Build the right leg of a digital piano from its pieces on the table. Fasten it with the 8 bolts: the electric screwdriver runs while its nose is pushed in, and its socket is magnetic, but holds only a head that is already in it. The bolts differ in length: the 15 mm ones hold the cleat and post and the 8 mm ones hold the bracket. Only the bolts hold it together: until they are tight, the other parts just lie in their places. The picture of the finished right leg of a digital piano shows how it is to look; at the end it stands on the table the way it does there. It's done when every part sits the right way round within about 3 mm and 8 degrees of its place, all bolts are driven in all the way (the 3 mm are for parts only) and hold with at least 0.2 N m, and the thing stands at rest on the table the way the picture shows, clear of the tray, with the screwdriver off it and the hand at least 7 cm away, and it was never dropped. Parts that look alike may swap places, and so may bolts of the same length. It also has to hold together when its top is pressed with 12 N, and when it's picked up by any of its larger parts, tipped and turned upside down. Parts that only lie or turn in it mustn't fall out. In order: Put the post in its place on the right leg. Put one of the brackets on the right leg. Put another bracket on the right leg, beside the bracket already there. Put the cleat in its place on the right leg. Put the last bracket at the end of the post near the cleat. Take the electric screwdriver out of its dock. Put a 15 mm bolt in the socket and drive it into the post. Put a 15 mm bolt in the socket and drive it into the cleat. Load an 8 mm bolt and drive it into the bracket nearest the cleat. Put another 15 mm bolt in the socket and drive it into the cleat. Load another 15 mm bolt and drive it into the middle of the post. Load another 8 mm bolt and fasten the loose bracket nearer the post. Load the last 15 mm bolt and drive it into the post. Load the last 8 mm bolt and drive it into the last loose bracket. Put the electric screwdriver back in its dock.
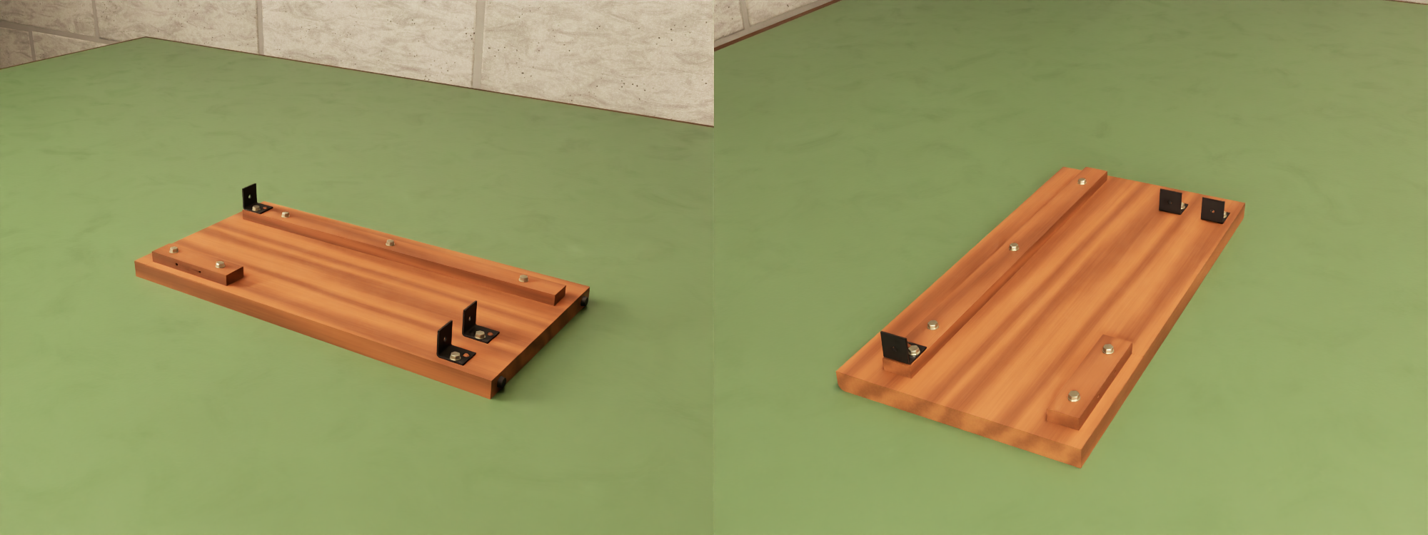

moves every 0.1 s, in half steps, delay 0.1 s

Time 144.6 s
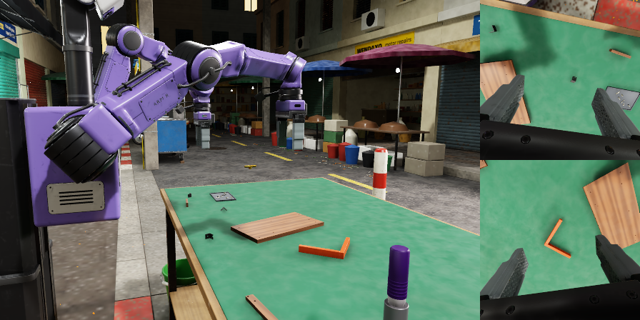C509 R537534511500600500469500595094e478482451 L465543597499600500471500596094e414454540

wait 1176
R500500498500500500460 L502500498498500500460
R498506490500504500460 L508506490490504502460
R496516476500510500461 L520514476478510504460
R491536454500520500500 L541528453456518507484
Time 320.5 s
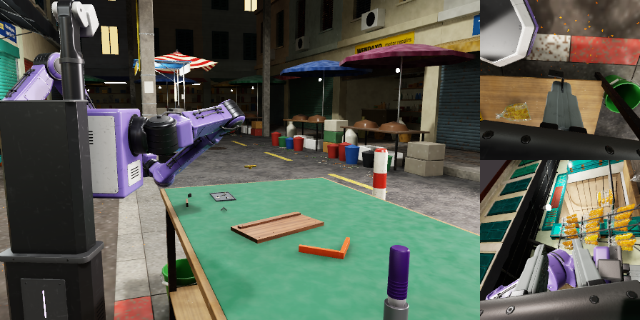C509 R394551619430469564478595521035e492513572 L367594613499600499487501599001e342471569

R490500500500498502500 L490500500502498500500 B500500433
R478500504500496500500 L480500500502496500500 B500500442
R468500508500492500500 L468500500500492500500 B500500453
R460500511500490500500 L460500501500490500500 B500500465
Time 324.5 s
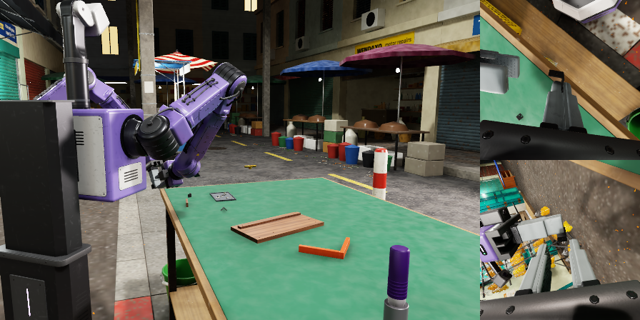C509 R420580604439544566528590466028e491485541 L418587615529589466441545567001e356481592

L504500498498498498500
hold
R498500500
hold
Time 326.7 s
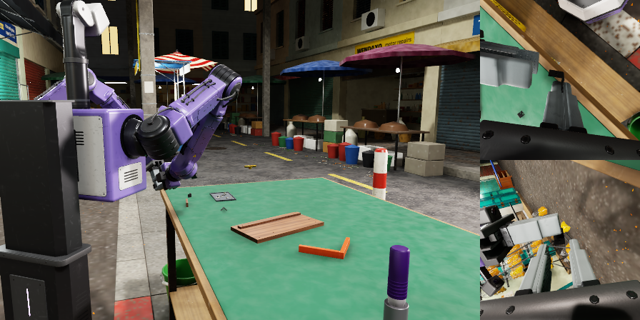C509 R418581605440545566529589465028e489486544 L418587615530589466440546566001e355481592

R472518524
R474516524
R482512516
R488508510
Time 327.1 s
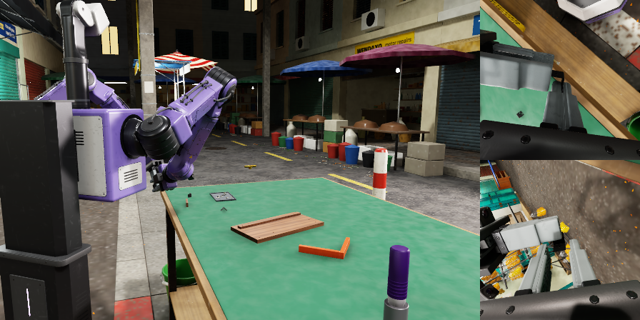C509 R414584609440546566529589465028e485487549 L418587616530589466440545566001e355482592

hold
hold
hold
R500500500500500500472
hold
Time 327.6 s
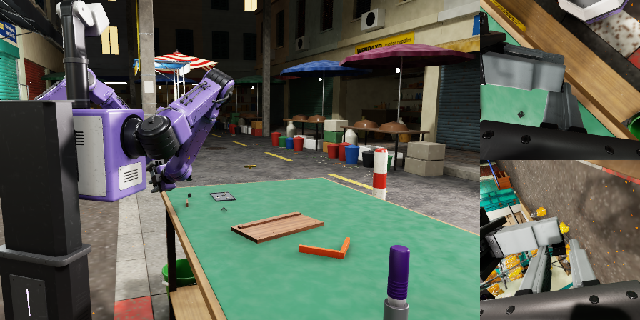C509 R413585610440546565529589465028e483488551 L418587615530589466440546566001e355481592

hold
hold
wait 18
L500498500500500500514
L500498500500500500509
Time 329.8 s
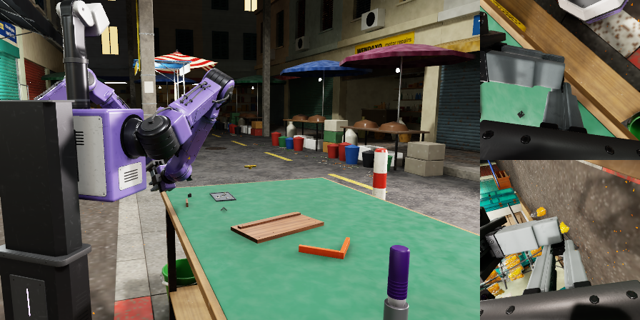C509 R413585610440546565529589465016e483488551 L418587615530589466440546566001e355481592

hold
L500500500
L498498500
L496492504
R500498498 L492480506
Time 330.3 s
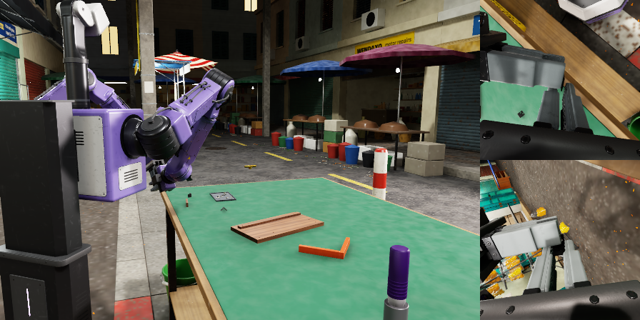C509 R413585610440546565529589465016e483488551 L418587615530589466440546566010e355481592

R502500498 L486460516
R508500496498500500500 L482444522
R528502492494500496500e524498480 L482444522
R554504485492500494500 L484456516
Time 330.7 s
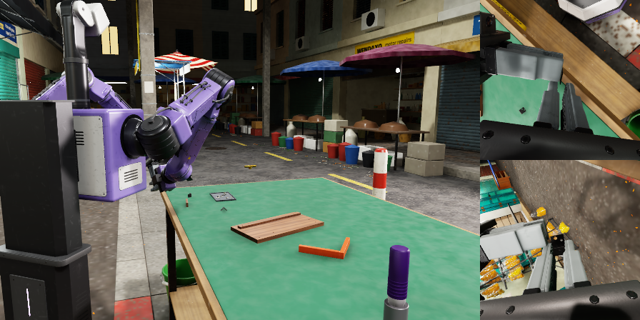C509 R413585610440546565529589464016e484488550 L416580618530589466440546566010e352478591

R584506477486502490500
R606508470482502486500 L496488504
R620510466480502484500
R621510462478500484500e590520381
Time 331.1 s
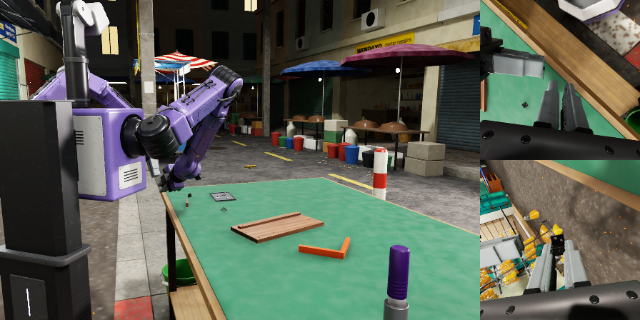C509 R427586606443555562534584457016e494486539 L414576620530589466440546566010e350476590

R610512468480500486500e582532389
R594512477484502486500e513482448
R580510483488502488500e462446495 L502500498
R576508485488502488500
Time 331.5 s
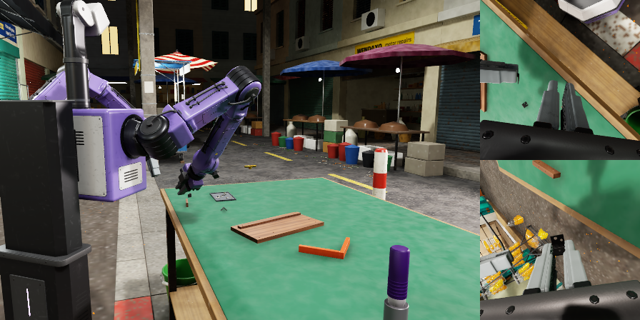C509 R445588601448564556540576449016e500485527 L415576619530589466440546566010e350477590

R594508479484502486500
R620512470480502484500
R637514464478502482500
R639516462478502482500
